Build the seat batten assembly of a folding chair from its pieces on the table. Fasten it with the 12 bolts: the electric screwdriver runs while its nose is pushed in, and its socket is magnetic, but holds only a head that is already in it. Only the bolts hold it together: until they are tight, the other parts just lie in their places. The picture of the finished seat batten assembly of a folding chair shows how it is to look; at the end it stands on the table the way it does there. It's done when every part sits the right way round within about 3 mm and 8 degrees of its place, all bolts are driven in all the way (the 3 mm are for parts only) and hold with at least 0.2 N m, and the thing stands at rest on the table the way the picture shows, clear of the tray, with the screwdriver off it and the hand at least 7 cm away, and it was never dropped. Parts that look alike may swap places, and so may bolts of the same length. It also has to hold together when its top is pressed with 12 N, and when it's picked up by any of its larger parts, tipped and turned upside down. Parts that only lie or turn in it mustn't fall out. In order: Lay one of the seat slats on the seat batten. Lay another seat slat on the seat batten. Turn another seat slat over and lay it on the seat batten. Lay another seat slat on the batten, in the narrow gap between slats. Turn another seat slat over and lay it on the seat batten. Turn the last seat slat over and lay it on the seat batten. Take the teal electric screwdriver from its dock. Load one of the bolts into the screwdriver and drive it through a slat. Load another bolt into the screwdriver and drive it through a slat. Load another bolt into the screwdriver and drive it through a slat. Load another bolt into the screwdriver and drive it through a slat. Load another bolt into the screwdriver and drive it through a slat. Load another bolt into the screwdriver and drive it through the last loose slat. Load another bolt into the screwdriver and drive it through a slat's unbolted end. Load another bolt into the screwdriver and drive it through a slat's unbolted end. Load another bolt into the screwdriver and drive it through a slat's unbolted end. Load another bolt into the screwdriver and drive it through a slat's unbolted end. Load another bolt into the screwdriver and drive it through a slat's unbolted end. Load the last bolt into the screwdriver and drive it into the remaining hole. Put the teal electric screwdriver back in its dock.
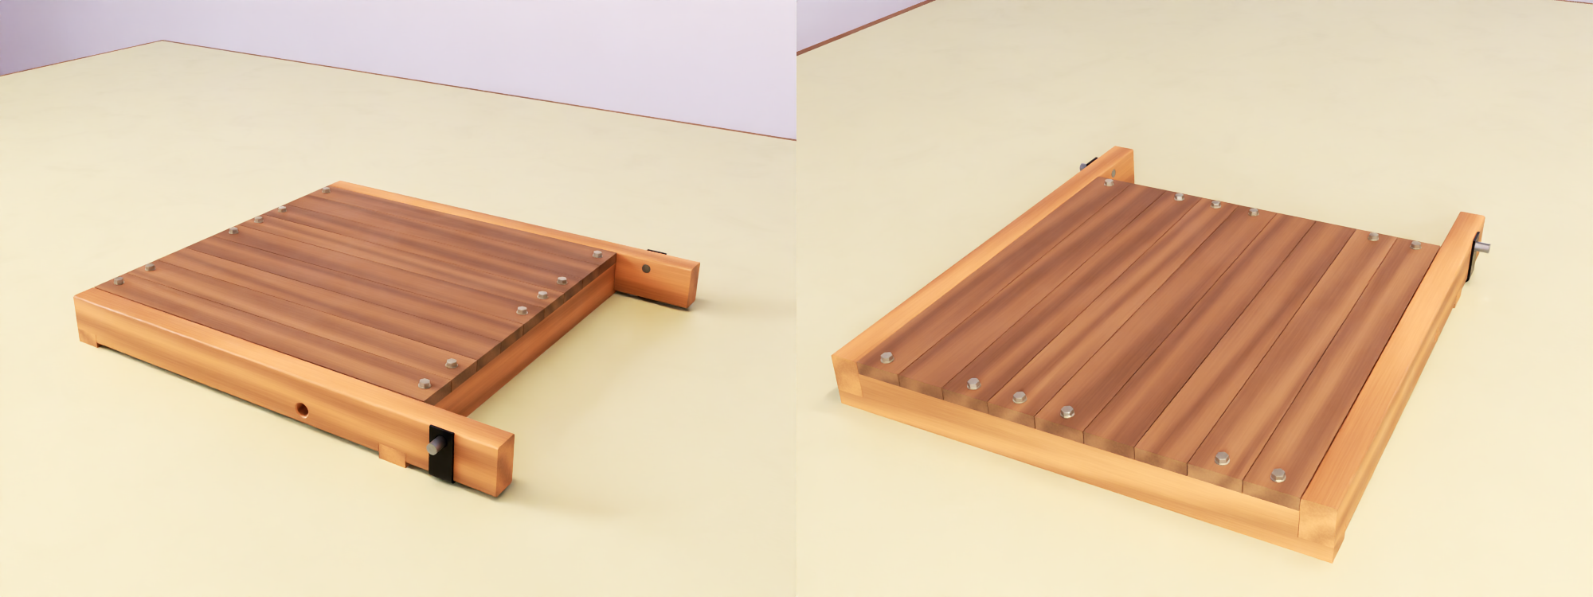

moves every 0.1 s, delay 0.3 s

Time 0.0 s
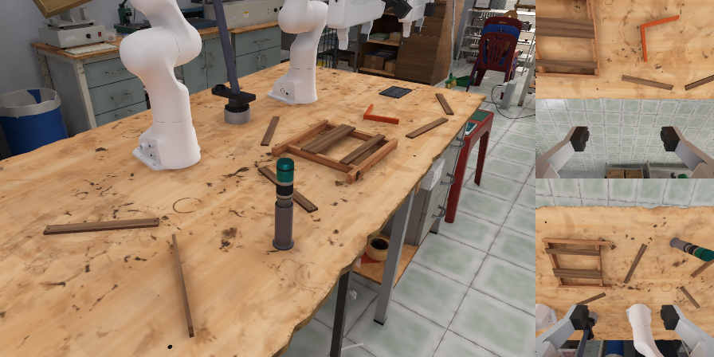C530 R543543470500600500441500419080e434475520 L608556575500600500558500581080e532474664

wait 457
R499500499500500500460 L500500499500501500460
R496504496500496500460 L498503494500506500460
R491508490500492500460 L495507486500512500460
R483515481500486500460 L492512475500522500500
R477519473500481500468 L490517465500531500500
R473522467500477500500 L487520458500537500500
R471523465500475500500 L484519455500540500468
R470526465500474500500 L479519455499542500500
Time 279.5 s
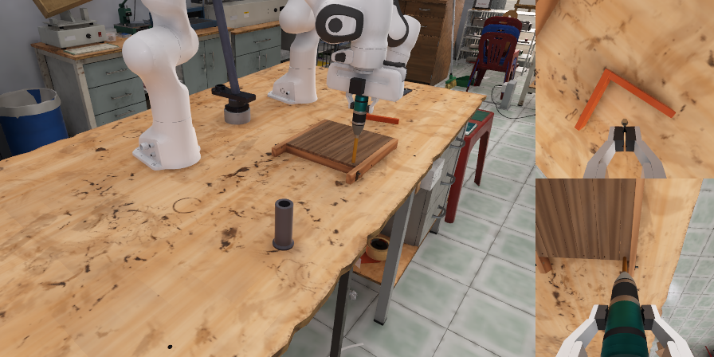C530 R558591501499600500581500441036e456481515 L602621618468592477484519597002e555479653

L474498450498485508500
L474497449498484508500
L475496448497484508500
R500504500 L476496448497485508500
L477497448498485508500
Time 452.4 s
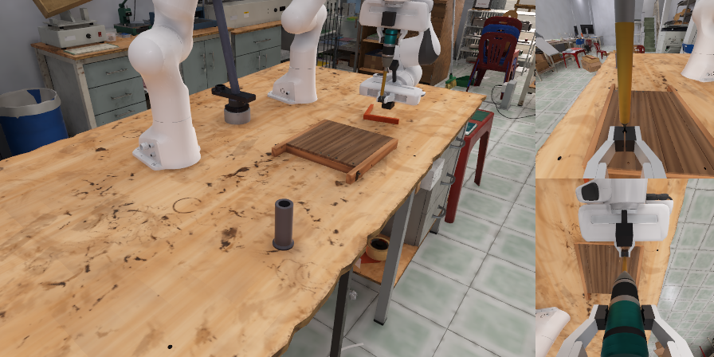C530 R587559556499600500581501441036e473489524 L586603556442510419419499558002e574493638

L502498500
L502497502
L501497503
L499497502
L498497500
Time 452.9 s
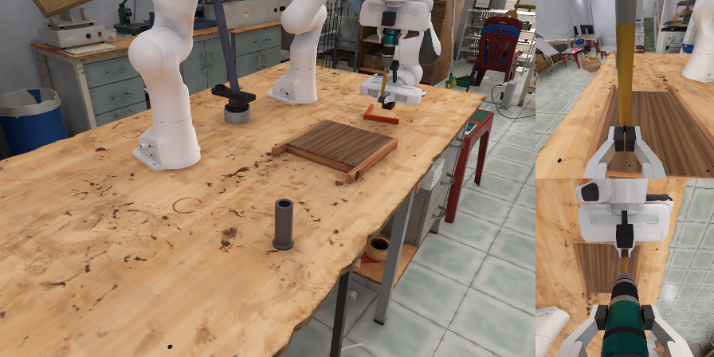C530 R587559556500600499581500441036e473489524 L586603555442509419419500558002e574494638

L498496499
L499496500
L500496500
hold
L500501500
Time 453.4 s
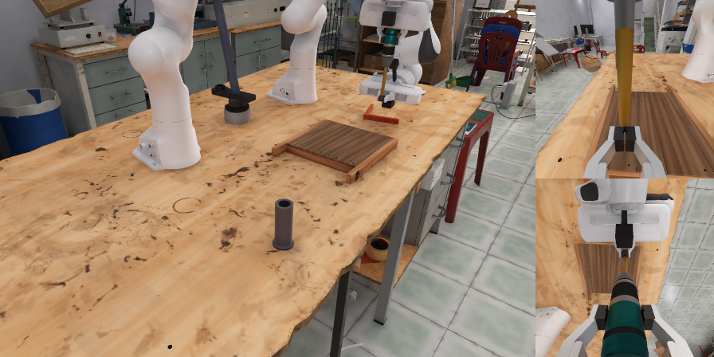C530 R587559556499600500581500441036e473489524 L586602555442510419419499558002e573493639

L500505500
hold
hold
hold
R500499500
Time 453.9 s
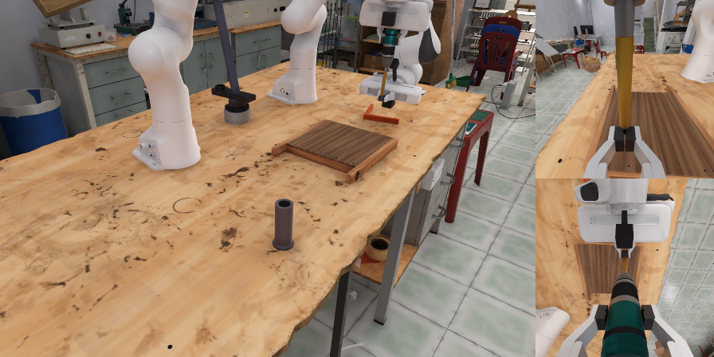C530 R587560556500600500581500441036e473489524 L586602555442509419419500558001e574493639

hold
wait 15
L500501500500500500514
L500501500500500500508
hold
hold
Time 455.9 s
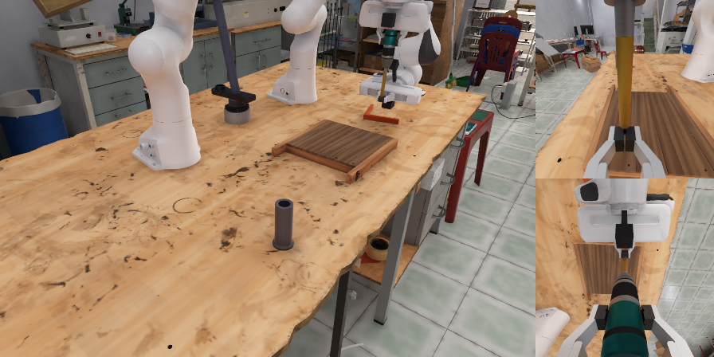C530 R587560556500600500581500441036e473489524 L586602555442509419419499558001e574493638

hold
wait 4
L503501505
L508503511
R498496500 L515507522501499500500
R496492499 L520510531503498500500e505501506
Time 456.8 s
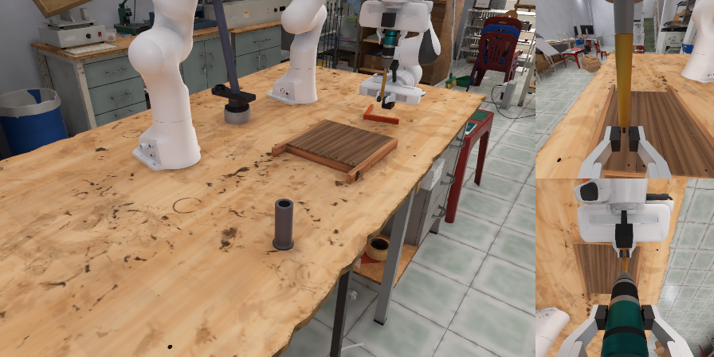C530 R587560556500600500581500441036e473489524 L586603555442509419419499558009e574493638

R485494495 L523511541508494501500
R471503490 L520509546513490502500
R459510486 L519507550517487502500
R454513483 L518507552518487502500
R452513481 L519507553518487502500
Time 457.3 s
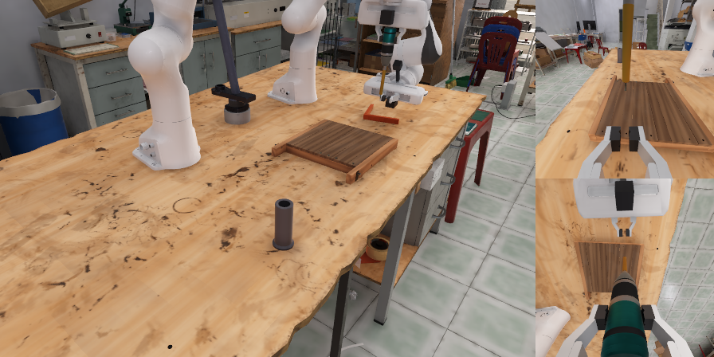C530 R584558555500600500581500441036e470487524 L593606568445513417416496555009e576493642

R452513480 L521507554518487502500
R453511481 L521506554518486502500
R453511482 L521507554518486502500
R453511483 L520507553518487502500
R454512482 L520506553518487502500
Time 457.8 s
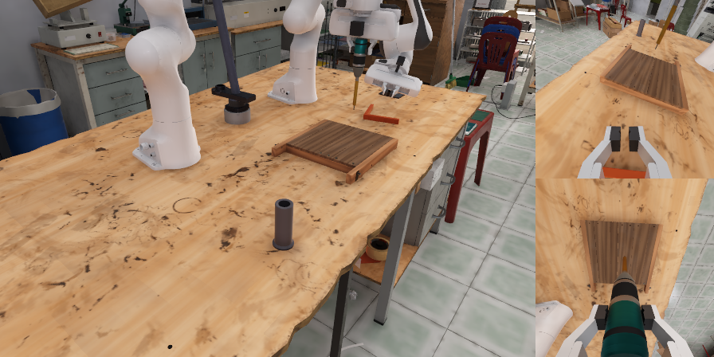C530 R561565546500600500581500442036e448477526 L603610595464537414407479529009e568485652

R454511483 L519506553519487502500
R453509484 L519508554519487502500
R455510486 L518509554519487502500
R460513487 L518509555519486502500
R472518490 L519507555518486502500
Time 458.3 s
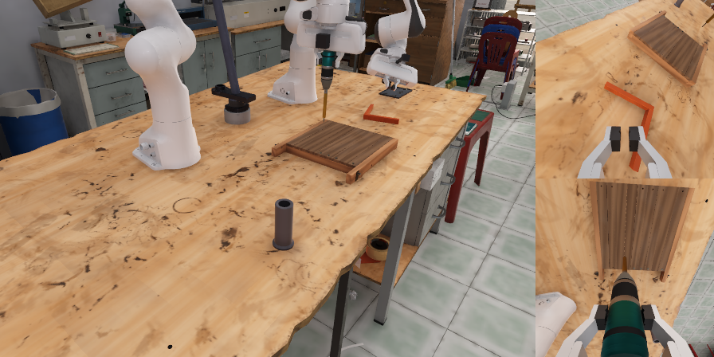C530 R537572537500600500581500441036e426475531 L613614623482562424405470498009e561480661

R487522494 L522505554518487502500
R496521498 L522505553519487502500
R499515499 L521506552519486502500
R500507500 L519507553519486502500
L518506553519487502500
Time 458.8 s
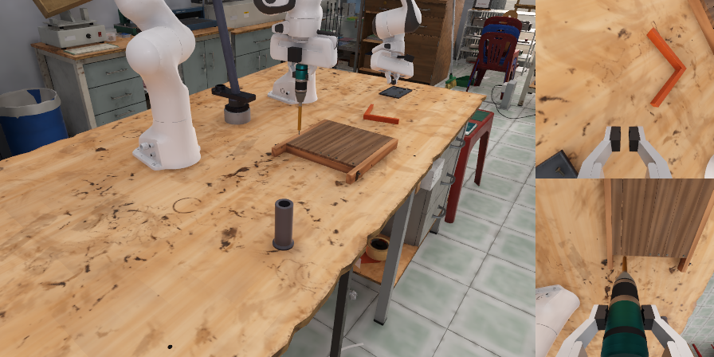C530 R520580531500600500581500441036e413476533 L623617652495583444411471466009e560479665

L518506553519487502500
L520506553519487501500
L519506552518487502500
L519506549517488502500
L515511538514490501500
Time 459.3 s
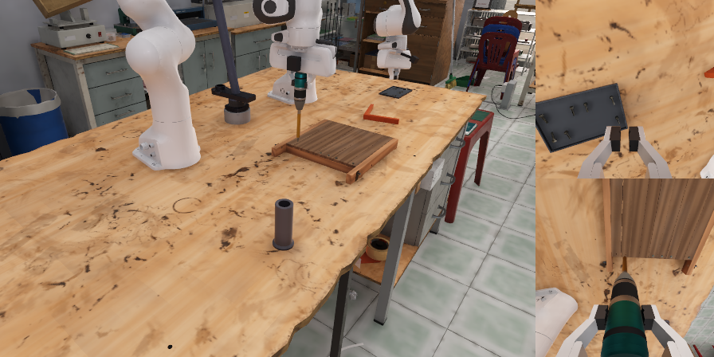C530 R520585531500600500581500441036e416475532 L632620679500596473424483437009e565481666

L510519523509494500500
L505520511505498500500
L502517504
L501510500501500499500
hold
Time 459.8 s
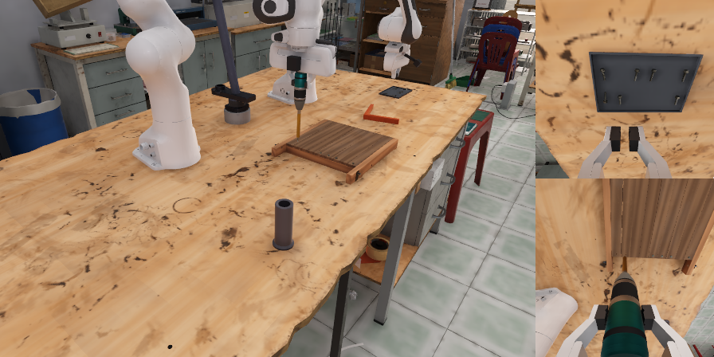C530 R520585531500600500581500442036e416475532 L640626701500600498438498422009e577488663

hold
hold
hold
hold
hold
hold
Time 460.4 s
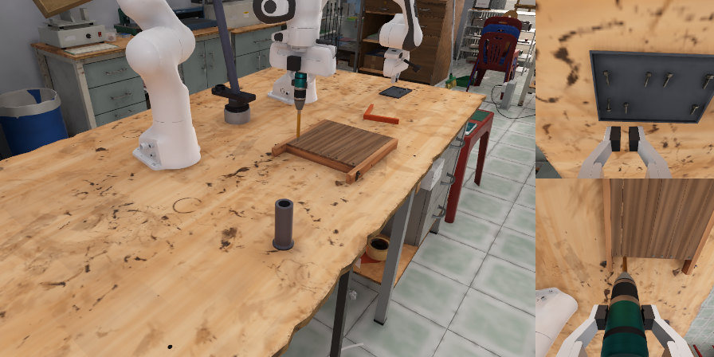C530 R520585531500600500581500441036e416475532 L640631702500600500438500421009e581491662

hold
hold
hold
hold
hold
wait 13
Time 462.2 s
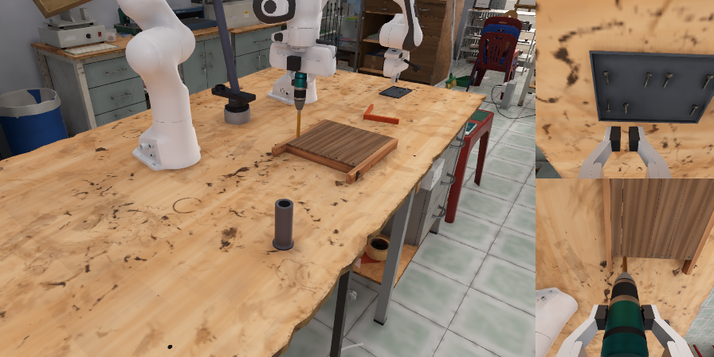C530 R520585531500600500581500441036e416475532 L641631702500600500438500421009e581491662

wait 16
R500500500 L500503500
R501502499 L499509501
R501504499 L498515501500501501500
R501506499 L499516501
R501506500 L500514499
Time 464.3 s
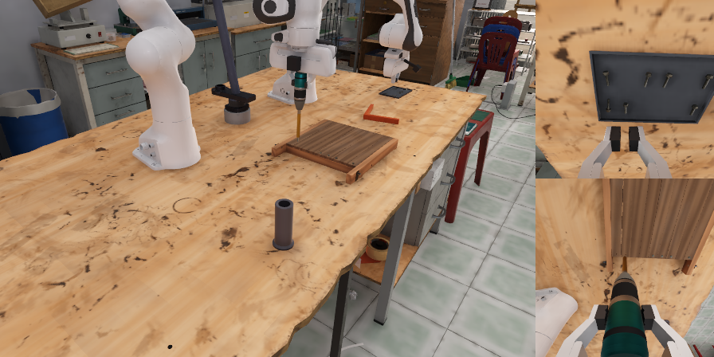C530 R520585531500600500581500441036e416475532 L641631702501600500438500421009e581492662

R500505500 L500509500
R500503501 L500505499
R501501501
R501500501 L499501500
R499501500
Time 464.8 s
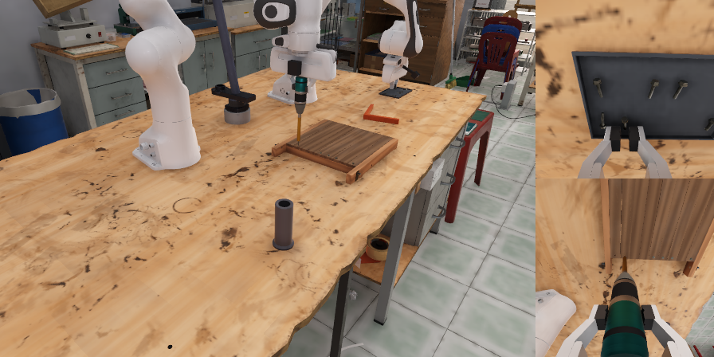C530 R520588531500600500581500442036e419475532 L640638702499600500437499422009e586496663

R498501499
R498502498
R500502498
R502502498
R503501500
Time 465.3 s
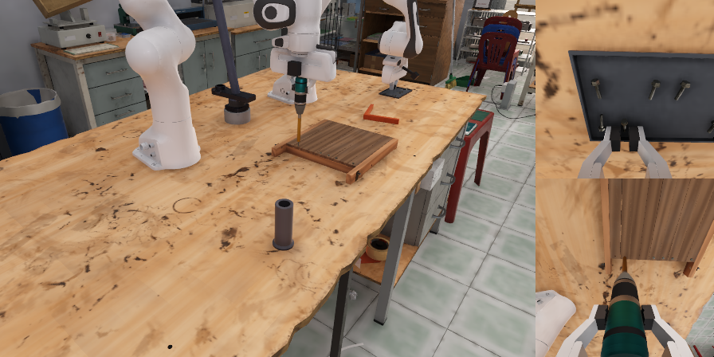C530 R520588531500600500581500442036e419475532 L640638702500600500437500422009e587496663

R501501502
R500501503
R499500501
R499501499
R500501499
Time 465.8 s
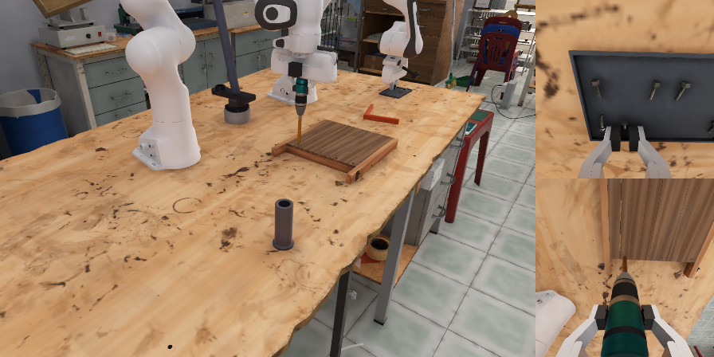C530 R520589531499600500581500441036e420475531 L640638702500600500437500422009e587496663

R500501499
R500500500
hold
hold
hold
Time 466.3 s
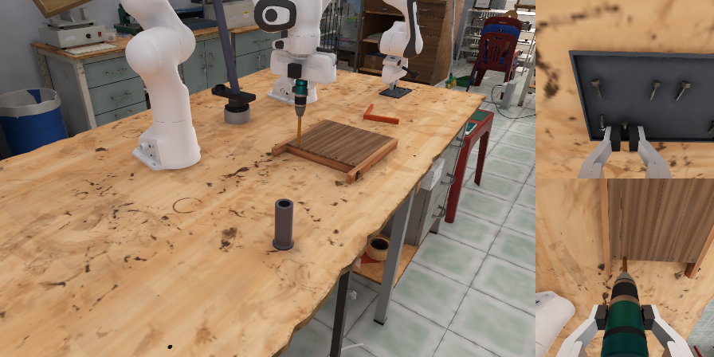C530 R520590531500600500581500442036e421475531 L640638702500600500437500422009e587496663

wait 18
L500500500501500500497
hold
L500500500500500500500
L500500500500500500497
hold
L500500500500500500500
L500500501500500500504
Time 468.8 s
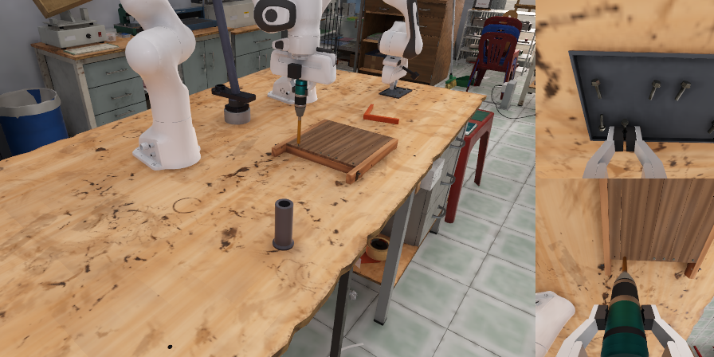C530 R520590531500600500581500442036e421475531 L640638702500600500437500422003e587496663

hold
hold
hold
hold
hold
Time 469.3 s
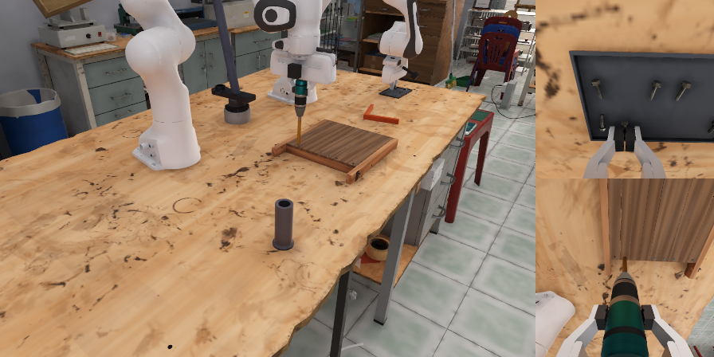C530 R520590531500600500581500442036e421475531 L640638702500600500437500422002e587496663

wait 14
L500499500
R500500500 L500492499
R501502501 L500483499
R500503501 L499471496499501500500
R500504501 L495464490498503500500
R499505500 L489471474496507500500
R499506500 L481486458494511501500
R499506500 L476496449493513501500
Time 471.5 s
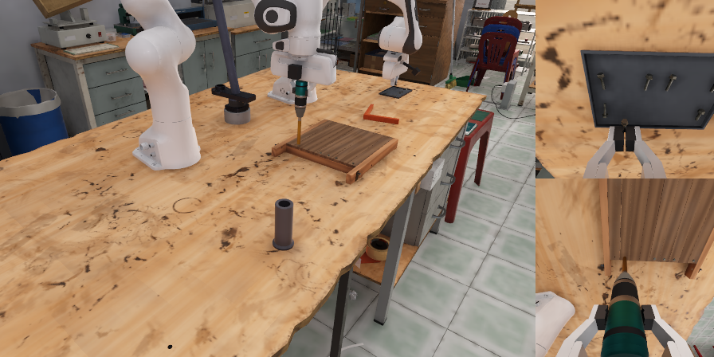C530 R520590531499600499581500441036e421475531 L640632701500600500437500422002e582492662

L475497448492514500500
L475498449492514500500
R499505500 L476499449492514500500
L476499448492514500500
R499505500 L476498447492513500500
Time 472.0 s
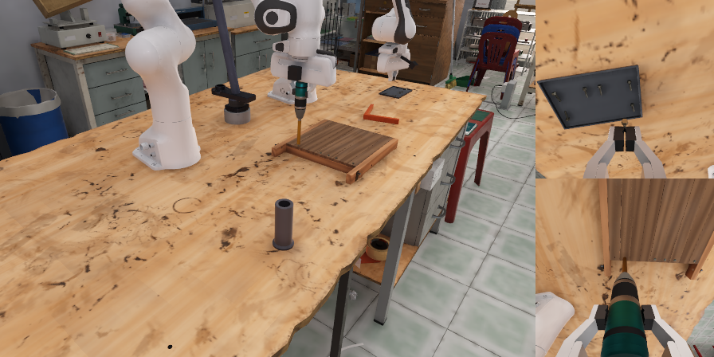C530 R520591531499600499581500442036e422475531 L630623681499599490423493436002e566482663

R499505499 L475497448492513501500
R499506499 L475498449492514501500
L475498450491514500500
L474498449492514500500
L476498449492514500500
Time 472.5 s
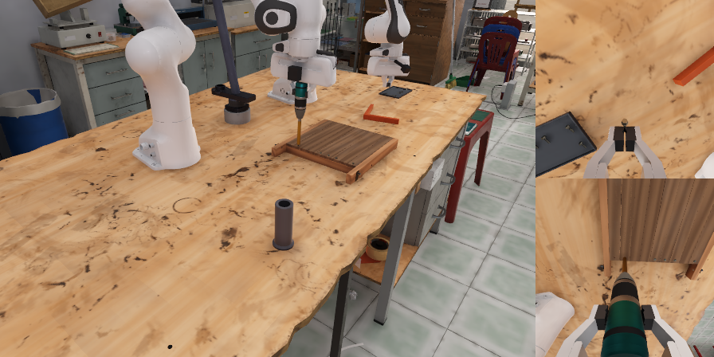C530 R520591531499600499581500442036e422475531 L618622654496597477410486458002e557479661

L478499450492514500500
L477499450492514501500
L476497449492514501500
L476497448492514500500
R499505500 L476498448492513500500
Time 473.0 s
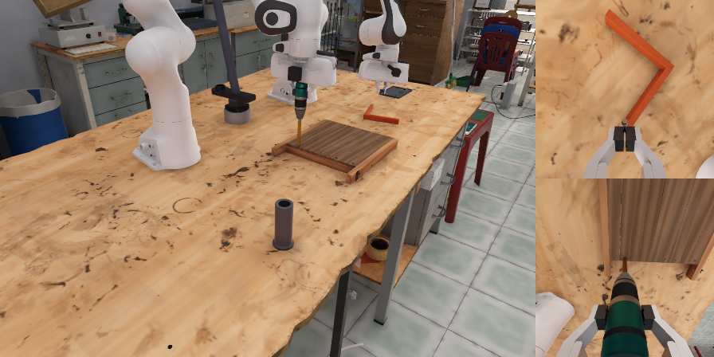C530 R520592531499600500581501442036e423475531 L605621628489593466403483484002e552478657

L475500449492513500500
L476500450491514500500
L476500450492514500500
L475499449492513500500
R499505500 L475499449492513500500
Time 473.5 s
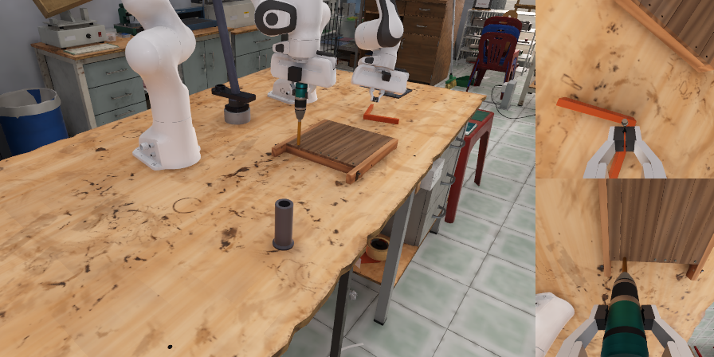C530 R520592531499600500581500442036e423475531 L593621601480588457402483511002e550479650

L477498450492514500500
L477497451492514500500
R499505501 L476495452492513500500
L477496453492513500500
L478498452492513500500
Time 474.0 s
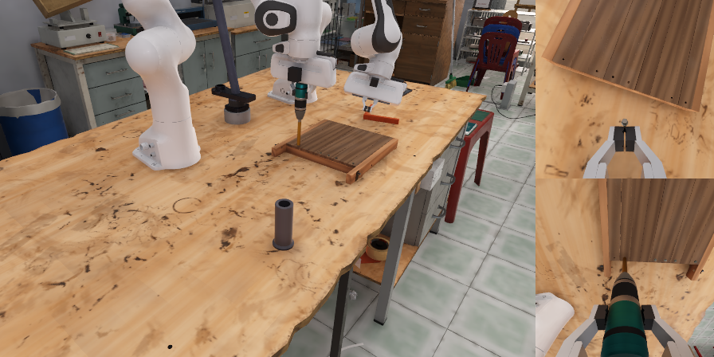C530 R520592531499600500581500442036e423475531 L580620575468582452408486537002e552482640

R499505499 L477499452492513500500
L476498451492513499500
R499506500 L478501455492512499500
L482506461493510500500
L490514476496506500500
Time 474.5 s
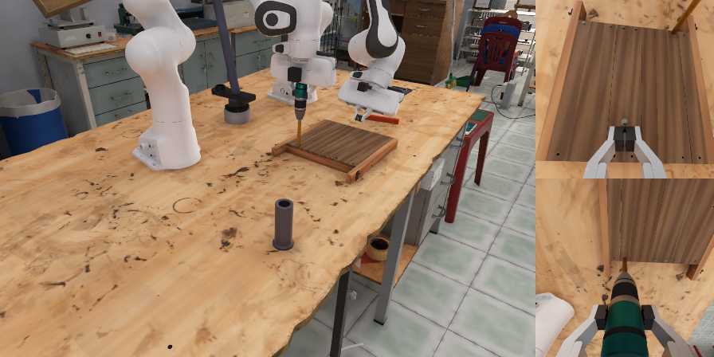C530 R520592531499600499581500442036e423475531 L568619550456575451420493560002e553487631

L497519489498502500500
L502519498499500500500
L502515500
L502510500
L502507500
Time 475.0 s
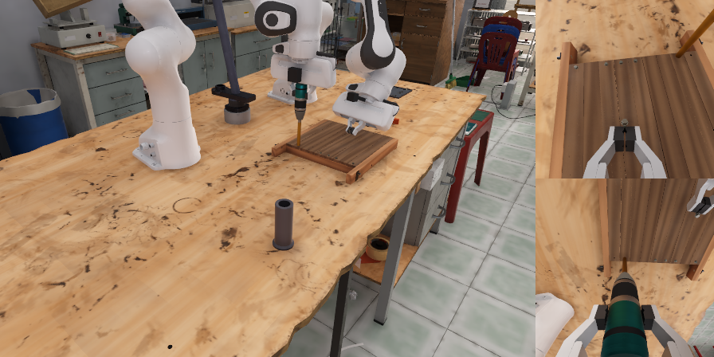C530 R520592531499600499581500442036e423475531 L560623533449571451430499572002e557495621

L502505500
R499505500 L501504500
L501503500
L501503500
L501503500
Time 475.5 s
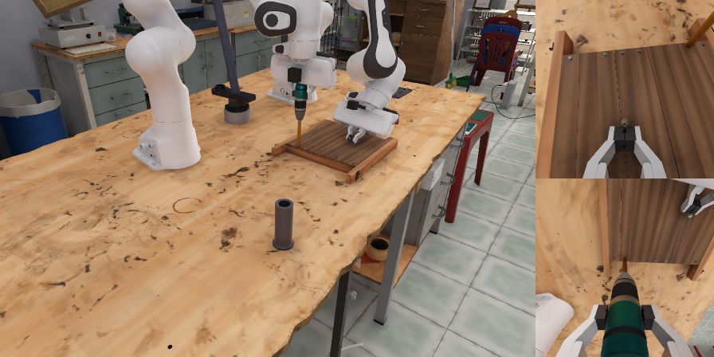C530 R520593531499600499581500442036e423475531 L561629533449571451430500572002e559498618

hold
L500503500
hold
hold
hold
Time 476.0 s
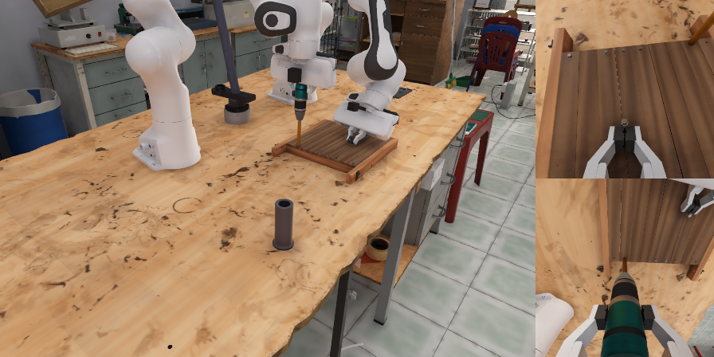C530 R520593531499600499581500442036e423475531 L561630533449571451430500572002e559499617

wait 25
R499504500
R499499500
R499492501
R499485501
R500478500 L500502501
R504465499 L500495501
R508458501 L501485501
R523461507 L505471499499499502500
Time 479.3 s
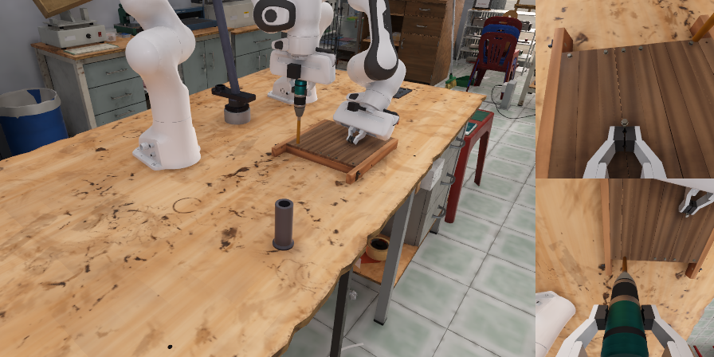C530 R520589531500600500581500442036e420475531 L561630533449571451430500572002e559499617

R538471513 L512466498497498506500
R545481517 L525474502493495513500
R546487517 L535486508489492519500
R546490516 L540493516485489520500
R547491516 L538492522482487517500
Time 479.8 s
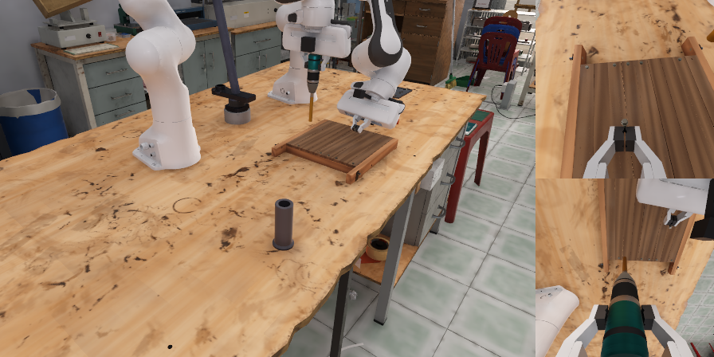C530 R531572534499600499581500441036e419475532 L564618533447566448429498570002e558494623

R547491517 L533493530481485513500
R547492518 L527495538481484510500e519501518
R548491520 L520495542481484507500
R549491521 L516494541483485505500
R546491520 L508490526487488503500
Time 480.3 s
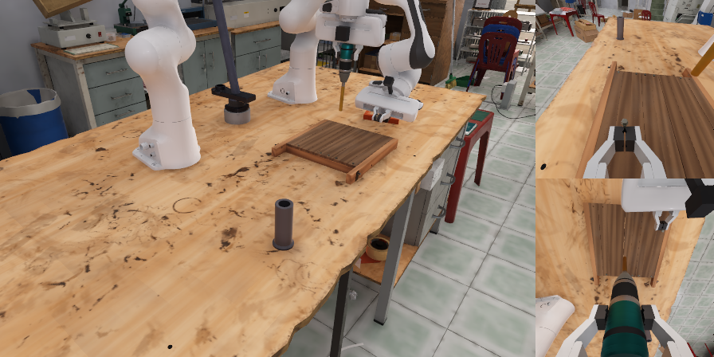C530 R555567543499600499581500441036e441476527 L582614544447532421416494554002e570495631

R542491517 L500486508491493502500
R536492514 L496487496495497501500
R529494510 L497492494
R520497507 L498496495
R513497505 L499498497
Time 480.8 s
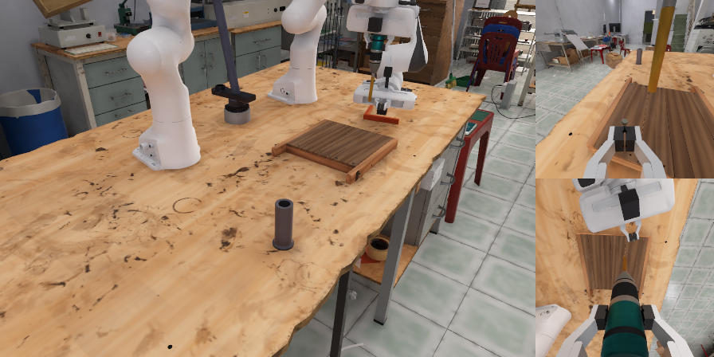C530 R579562553499600500581500441036e464484523 L587609557464510407407499536002e574494638

R506498502
hold
R500499500
hold
R500499500
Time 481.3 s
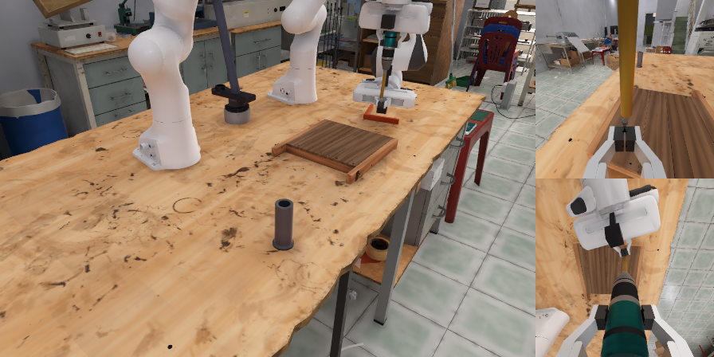C530 R587561556500600500581500441036e473489524 L586607555464509407407500536002e573493639

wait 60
L500499500
L499496499
L499495499
L499495499
L500496501
L500496501
L501497501
